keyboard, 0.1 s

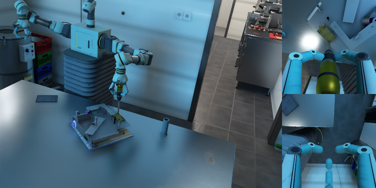R -821 677 2051, 1 100 0, -65 0 76, 36, tips 0 -26 133, 23 13 133, -22 13 133. L -46 810 1545, 2 100 -2, -93 1 -35, 28, tips 0 21 130, 19 -11 130, -21 -12 130. Base. Camera 1025, 5 46 89, 99 -11 0

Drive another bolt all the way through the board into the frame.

L> f1 x15
